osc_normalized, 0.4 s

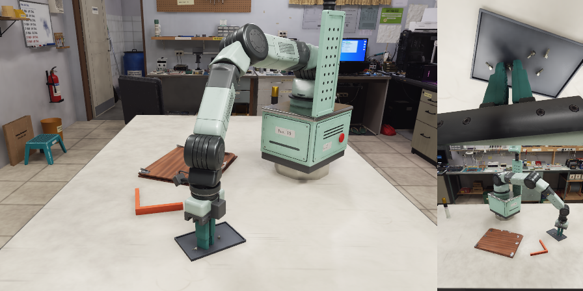R -100 566 17, 0 0 -100, 24 -97 0, 12. Camera -596 1012 487, 67 -66 -33, -70 -72 1

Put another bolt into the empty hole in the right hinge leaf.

[0.005, 0.001, 0.066, -0.012, 0.039, -0.001, 0.74]
